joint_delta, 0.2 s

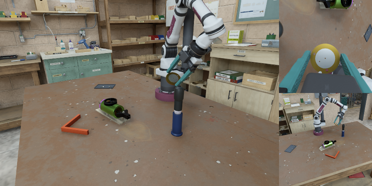R joints -69 30 94 -56 109 39, 190 248 216, 15 -61 -78, -3 -79 61, 65. Camera 679 774 408, -48 -80 -35, -85 52 -3

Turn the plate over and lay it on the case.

R559494497533519604490
